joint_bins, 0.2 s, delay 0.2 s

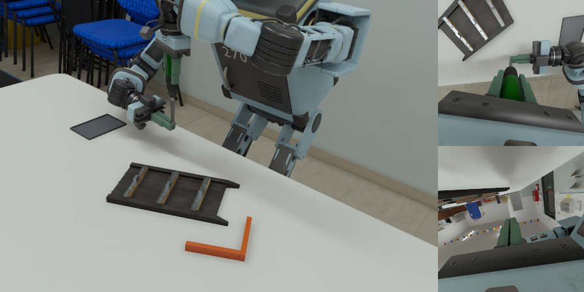R joints 39 36 -31 113 -72 55 -70, 396 -53 852, -1 99 -15, -100 -1 0, 1. L joints 126 6 -81 100 99 -99 75, 403 -45 1003, 0 0 -100, -33 -94 0, 31. Torso joints 385. Base. Camera 1241 741 1461, -70 -51 -50, -62 78 8

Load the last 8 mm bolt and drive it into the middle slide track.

128 128 128 128 128 128 128 0 128 128 128 128 128 128 128 0 128 128 128 128
